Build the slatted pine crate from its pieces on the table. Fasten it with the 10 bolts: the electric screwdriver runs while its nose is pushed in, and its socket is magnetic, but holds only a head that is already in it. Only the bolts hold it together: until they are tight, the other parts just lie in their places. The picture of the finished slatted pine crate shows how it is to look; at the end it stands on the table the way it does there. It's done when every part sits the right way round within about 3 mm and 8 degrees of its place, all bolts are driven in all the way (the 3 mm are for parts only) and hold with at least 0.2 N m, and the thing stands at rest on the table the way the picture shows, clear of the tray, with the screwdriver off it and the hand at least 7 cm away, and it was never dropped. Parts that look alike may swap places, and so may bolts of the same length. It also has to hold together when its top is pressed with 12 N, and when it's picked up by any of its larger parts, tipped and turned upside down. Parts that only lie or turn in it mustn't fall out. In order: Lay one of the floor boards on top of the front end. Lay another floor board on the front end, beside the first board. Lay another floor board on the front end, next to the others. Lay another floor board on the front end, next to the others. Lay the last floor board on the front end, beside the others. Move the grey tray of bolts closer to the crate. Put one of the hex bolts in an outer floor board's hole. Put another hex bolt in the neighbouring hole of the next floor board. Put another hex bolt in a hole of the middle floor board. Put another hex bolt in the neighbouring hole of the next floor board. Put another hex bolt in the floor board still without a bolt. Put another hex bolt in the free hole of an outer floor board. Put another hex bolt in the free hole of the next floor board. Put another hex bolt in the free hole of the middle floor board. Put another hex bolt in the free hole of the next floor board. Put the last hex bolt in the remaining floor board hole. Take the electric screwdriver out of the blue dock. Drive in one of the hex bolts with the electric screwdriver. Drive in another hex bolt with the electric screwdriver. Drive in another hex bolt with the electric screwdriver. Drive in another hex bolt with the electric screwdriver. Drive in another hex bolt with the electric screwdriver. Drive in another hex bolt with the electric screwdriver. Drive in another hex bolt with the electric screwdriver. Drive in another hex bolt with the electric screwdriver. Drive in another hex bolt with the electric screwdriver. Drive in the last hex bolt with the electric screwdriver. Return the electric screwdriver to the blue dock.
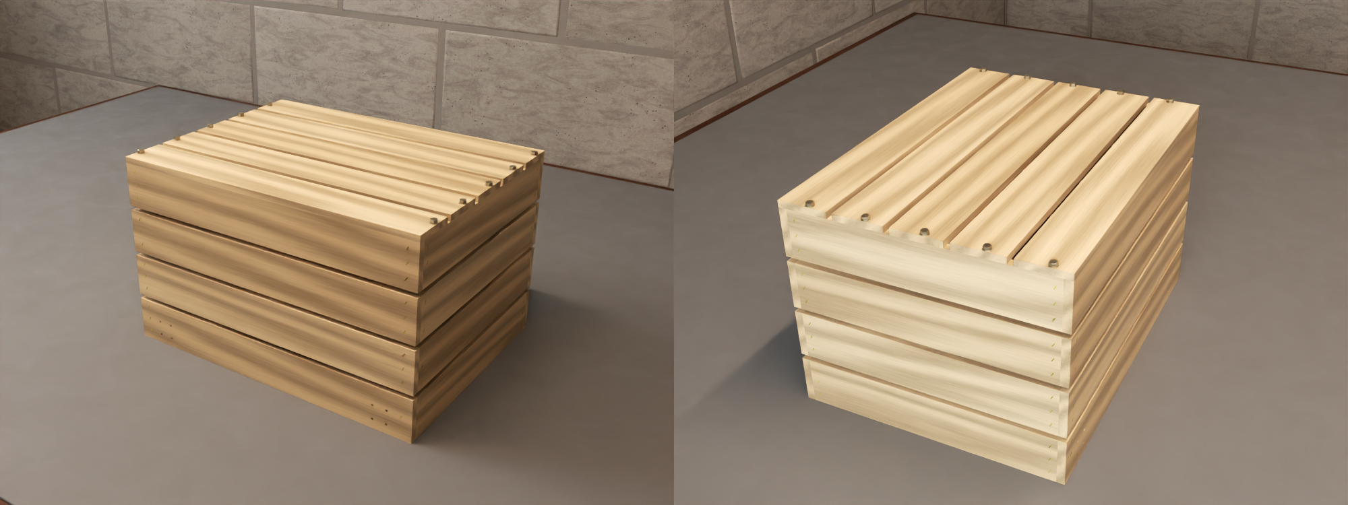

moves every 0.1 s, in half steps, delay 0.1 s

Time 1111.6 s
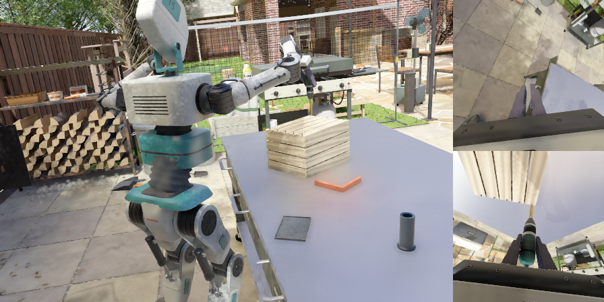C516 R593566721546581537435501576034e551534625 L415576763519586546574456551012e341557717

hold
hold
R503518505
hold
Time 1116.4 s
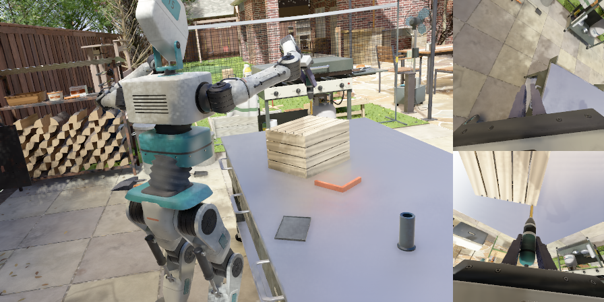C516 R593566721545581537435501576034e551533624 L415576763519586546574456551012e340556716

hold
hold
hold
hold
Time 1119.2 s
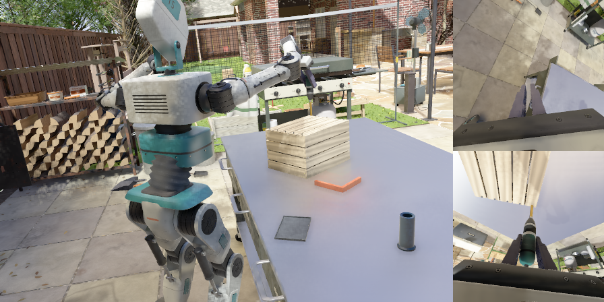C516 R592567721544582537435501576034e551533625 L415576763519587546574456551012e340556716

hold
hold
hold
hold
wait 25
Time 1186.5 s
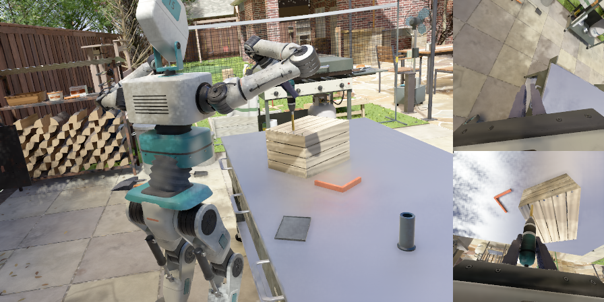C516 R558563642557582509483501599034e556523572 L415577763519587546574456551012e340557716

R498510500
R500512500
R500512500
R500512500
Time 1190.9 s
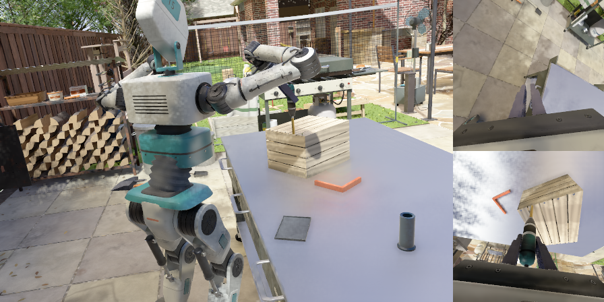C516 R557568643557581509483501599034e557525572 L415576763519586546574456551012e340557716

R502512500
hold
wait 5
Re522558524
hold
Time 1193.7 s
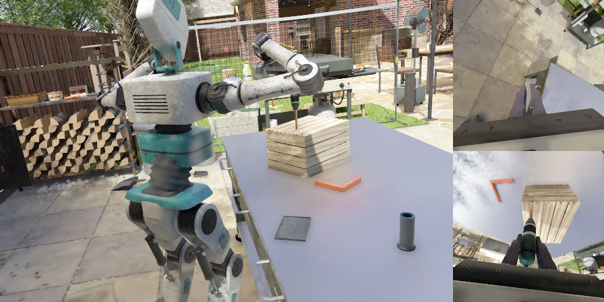C516 R561561640549582530448501585034e556538557 L415576763519587546574456551012e340556716

R510498490500460500500
R508500490500462498500
R506500490500466498500
R507498492500472500500
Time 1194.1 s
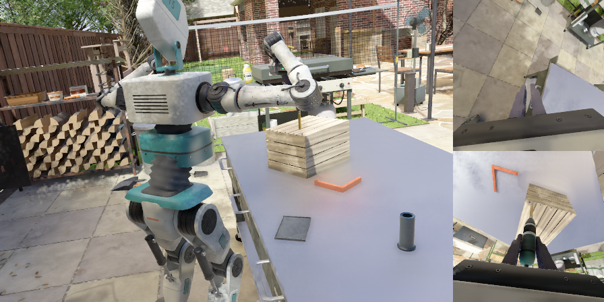C516 R563561637537582544422501563034e550549545 L415576763519587546574456551012e340556716

R505498495500480500500
R503498495500486498500
R502498498500492498500
R500498498500498500500
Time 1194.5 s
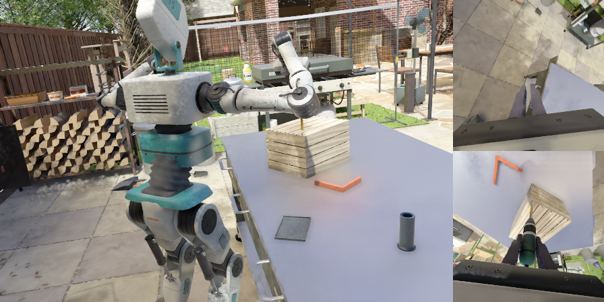C516 R564561636530582549414501552034e548551542 L415576763519587546574456551012e340556716

hold
hold
hold
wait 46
R498502498500498500500
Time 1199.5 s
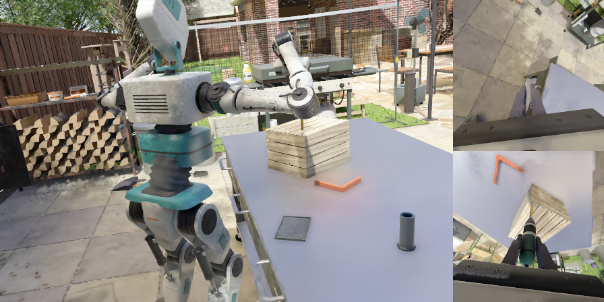C516 R564561636530582549414501551034e548551542 L415577763519587546574456551012e340556716

R493508497
R493512497
R498512498
R500512500
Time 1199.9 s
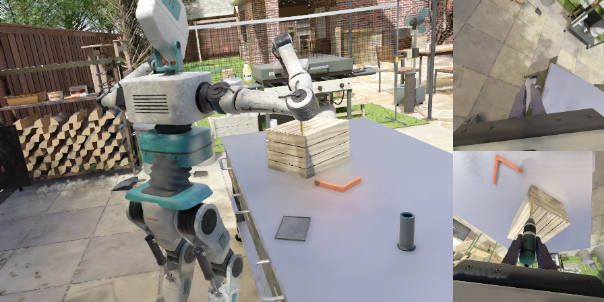C516 R563564635530582549413501550034e547553541 L415576763519587546574456551012e340556716

R500512500
R500510498
R500510498
R498514500
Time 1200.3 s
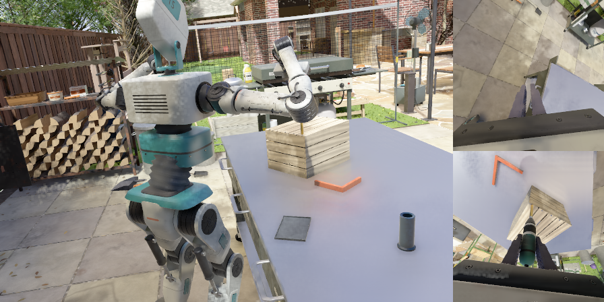C516 R563566635530582549413501550034e546554540 L415576763519587546574456551012e340556716

hold
hold
R500510502
hold
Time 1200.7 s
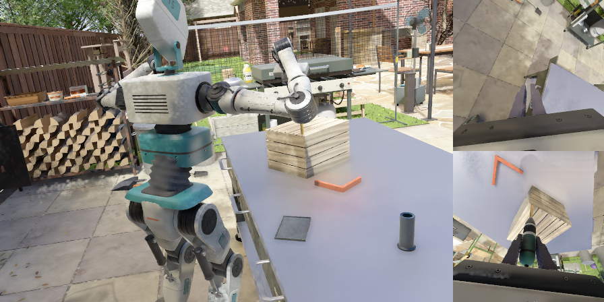C516 R563567635530582549413502550034e546554540 L415577763519587546574456551012e340556716

R500510500
R500510500
hold
R500512502
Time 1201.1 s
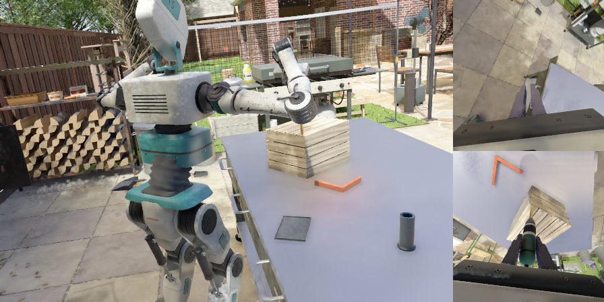C516 R563567635530581550413501550034e546554539 L415577763519587546574456551012e340556716

hold
hold
R502510500
hold
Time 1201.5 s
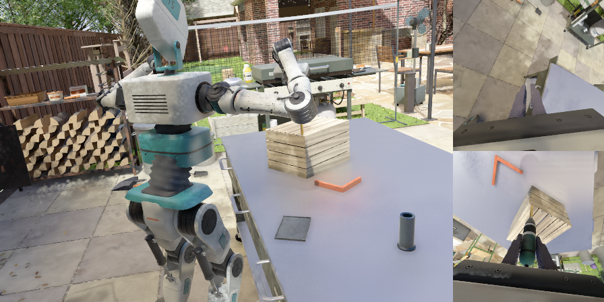C516 R563567635530581550413501550034e546554539 L415577763519587546574456551012e340556716

R502510500
hold
hold
R502512500
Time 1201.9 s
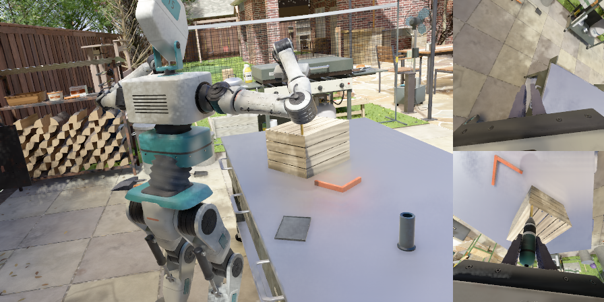C516 R563567635530581550413501550034e545554539 L415576763519587546574456551012e340556716

hold
hold
hold
hold
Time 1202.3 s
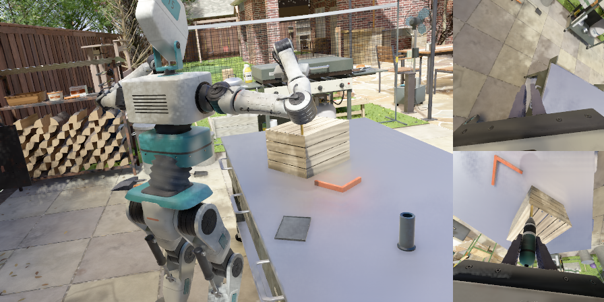C516 R563567635530581550413501550034e545555539 L415576763519587546574456551012e340556716

hold
hold
hold
R500512500
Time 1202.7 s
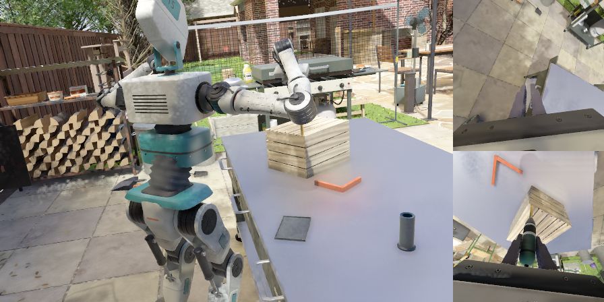C516 R563567635530581550413501550034e545555539 L415576763519587546574456551012e340556716

hold
hold
hold
hold
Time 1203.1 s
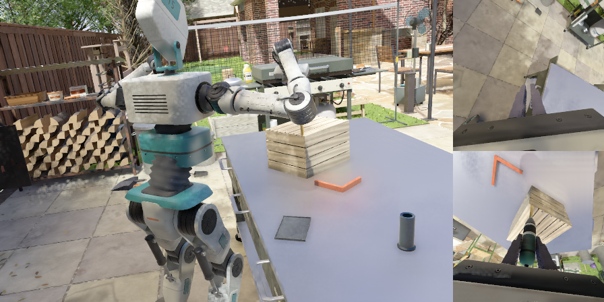C516 R563568635530581550413501550034e545555539 L415576763519587546574456551012e340556716

hold
hold
hold
hold
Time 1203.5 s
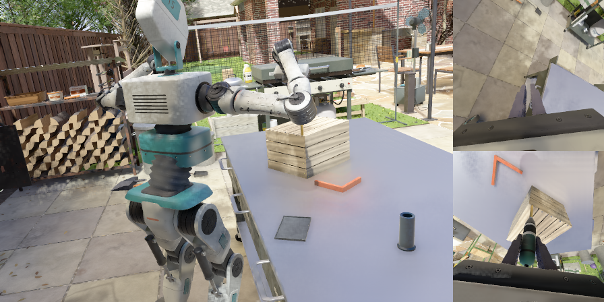C516 R563568635530581550413501550034e545555539 L415576763519587546574456551012e340556716

R502510500
hold
R502512500
hold
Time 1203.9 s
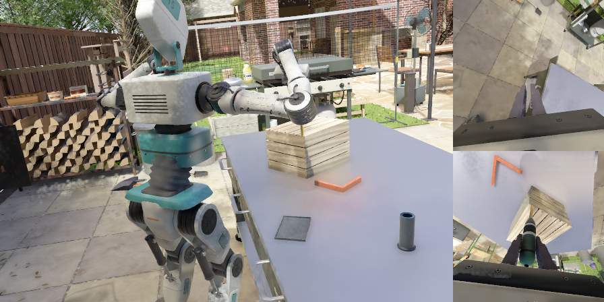C516 R563568635530581550413501550034e545555539 L415576763519587546574456551012e340556716

R500510500
hold
hold
R502510500
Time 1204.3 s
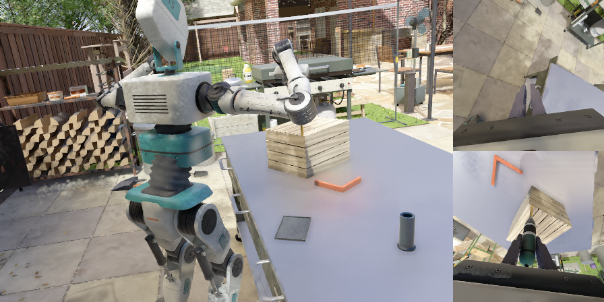C516 R563568635529581550413501549034e545555539 L415576763519587546574456551012e340556716

R502512500
hold
hold
hold
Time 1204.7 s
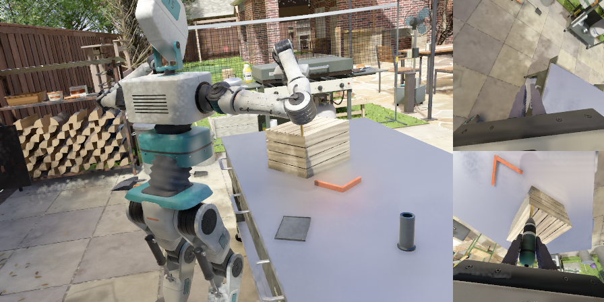C516 R563568635530581550413501550034e545555539 L415576763519586546574456551012e340556716

hold
hold
hold
Re427354432
Le500502500
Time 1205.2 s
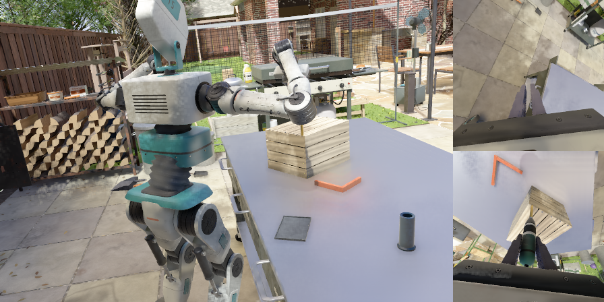C516 R563568635530581550414501550034e545555539 L415577763519587546574456551012e340556716

Re439374446
R497510505
hold
hold
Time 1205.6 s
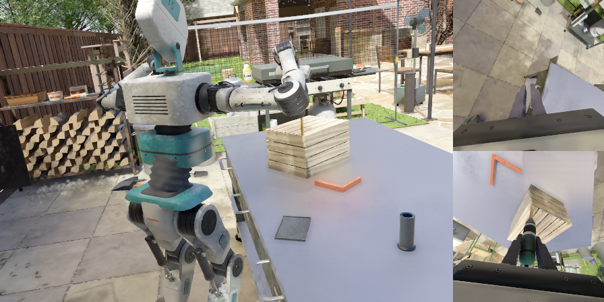C516 R564568634530580552414499551034e538545531 L414577763519587546574456551012e341557716

hold
hold
hold
hold
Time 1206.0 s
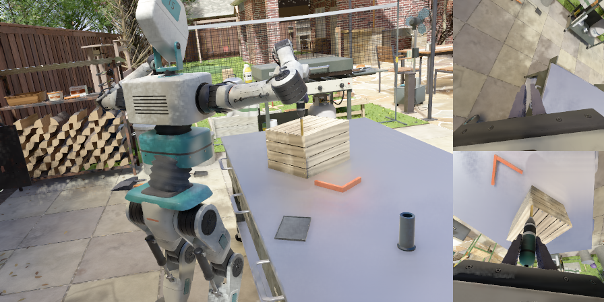C516 R563568635530581550413501550034e536537530 L415576763519587546574456551012e341557717

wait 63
R500508500
R500498500
R500486498
R500476498
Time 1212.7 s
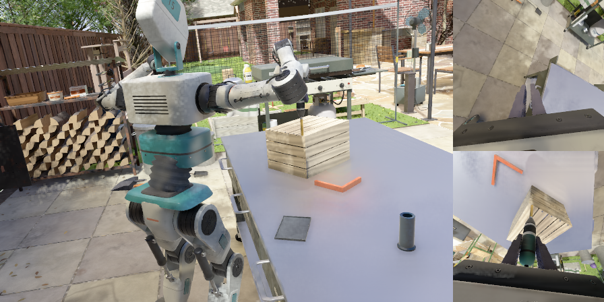C516 R563567635530581550413501550034e537537531 L415577763519587546574456551012e341557716

R502464491500504500500
R509474467500516500500
R518488443500530500500
R524498423500540500500
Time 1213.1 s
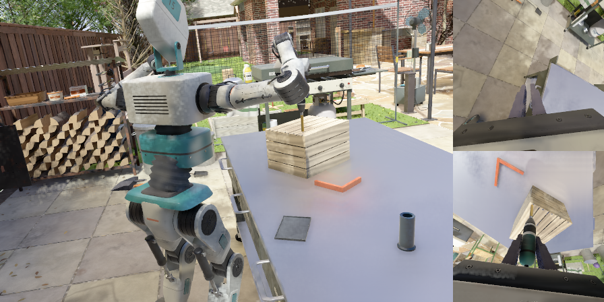C516 R565562630534582547418501557034e534536529 L415576763519587546574456551012e341557717

R526502416500544500500
R526502414500544500500
R526504412500544500500
R526504412500546500500
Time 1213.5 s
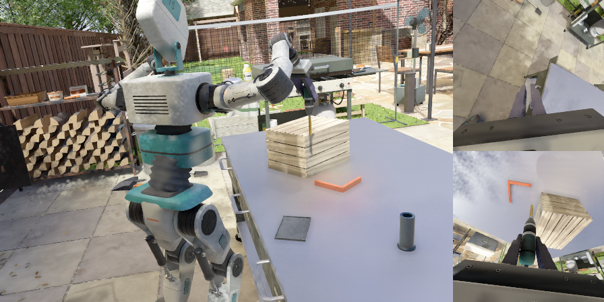C516 R570562614546582535438501578034e523533521 L415576763519587546574456551012e341557716

R527504412498546500500
R526506412498546500500
R526504412500544500500e462492486
R524504413500544500500e473502490
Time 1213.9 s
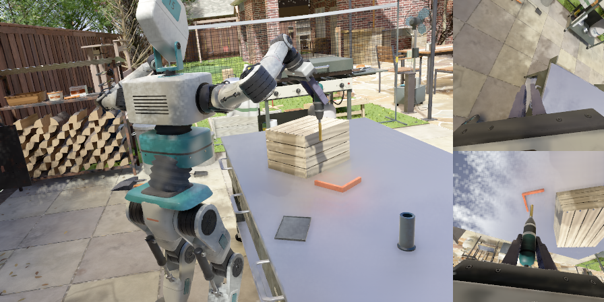C516 R576564595555582517469501595034e511530517 L415576763519587546574456551012e341557716

R524504413498546500500e486512493
R524504413498546500500 Le500500500
R524502415500544500500e485494495
R524504413500544500500
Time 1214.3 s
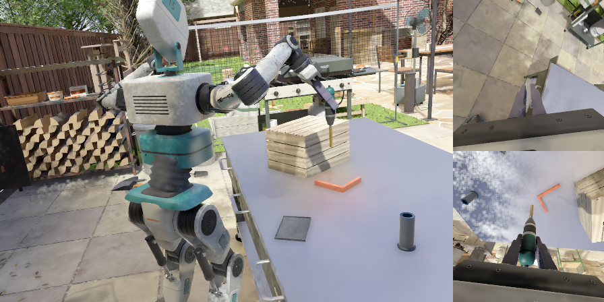C516 R582565576557582498503501600034e506531515 L415576763519587546574456551012e341557716

R524506413500546500500
R522504413498546498500
R520502414498544498500
R520502414500544500500
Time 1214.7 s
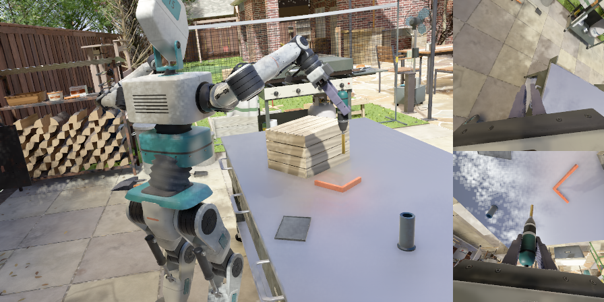C516 R587567556553582478537501593034e503528515 L415577763519587546574456551012e340556716

R520504416500546500500e510490506
R518504416500546500500
R518504414500544500500
R518502414498544498500
